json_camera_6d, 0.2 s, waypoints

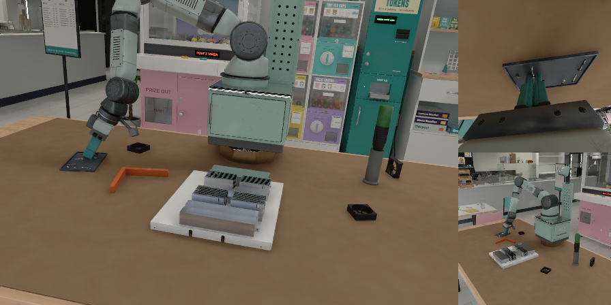R -430 2 1143, -52 82 23, 12 34 -93, 6. Camera 428, 7 -94 -33
{"arm": {"position": [-0.430, 0.002, 1.143], "rotation": [0.843, 0.463, 0.272, 0.117, 0.336, -0.935], "gripper": 0.006}}

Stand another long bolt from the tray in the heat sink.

{"arm": {"position": [-0.430, 0.003, 1.143], "rotation": [0.844, 0.462, 0.272, 0.118, 0.336, -0.935], "gripper": 0.003}}
